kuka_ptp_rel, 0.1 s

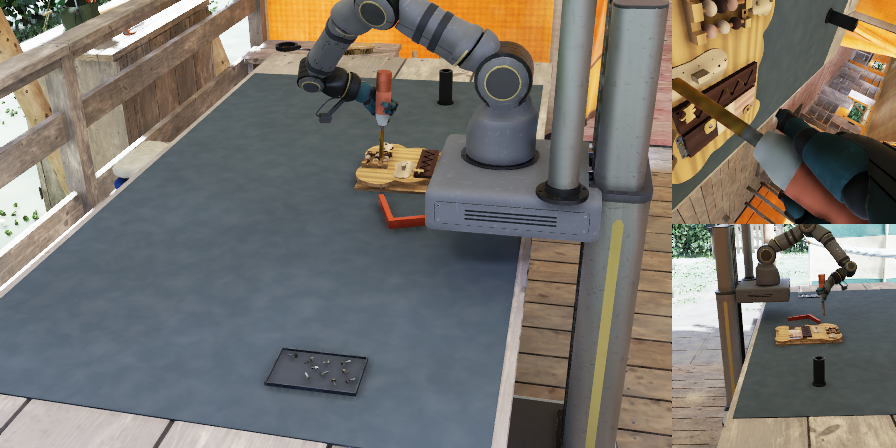R joints -2 54 -30 90 -23 88 59, 298 -215 181, -87 25 -43, -22 -97 -12, 0, tips 57 79 66, 17 27 70, 4 20 58. Torso joints 590. Base. Camera -47 1532 831, 25 -85 -46, -97 -26 -4

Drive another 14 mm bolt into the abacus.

PTP_REL {A1 -1.23, A2 -0.93, A3 0.60, A4 1.37, A5 3.11, A6 2.04, A7 2.67}
